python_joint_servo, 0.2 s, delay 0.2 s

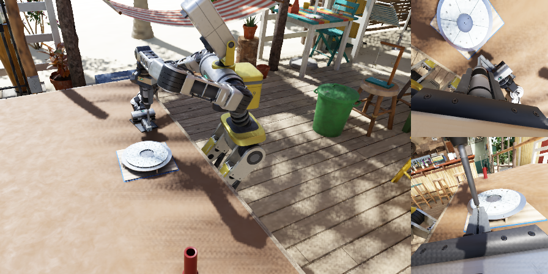R joints 51 49 -79 96 -23 49 -105, 380 -33 81, -14 98 -12, 99 14 0, 2. L joints 115 11 -97 94 -65 87 -61, 379 -23 233, 0 0 -100, 62 -79 0, 33. Torso joints 331. Base. Camera 498 1232 873, -25 -79 -55, -96 28 4
right.servo_j([0.885, 0.851, -1.379, 1.684, -0.408, 0.848, -1.829])
right.gripper.move(0.002)
left.servo_j([2.013, 0.189, -1.685, 1.645, -1.135, 1.518, -1.056])
left.gripper.move(0.033)
torso.move(0.331)
base.move(0.000, 0.000, 0.000)

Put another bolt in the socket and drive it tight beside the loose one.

right.servo_j([0.885, 0.853, -1.379, 1.688, -0.408, 0.846, -1.828])
right.gripper.move(0.000)
left.servo_j([2.002, 0.188, -1.692, 1.652, -1.148, 1.505, -1.052])
left.gripper.move(0.023)
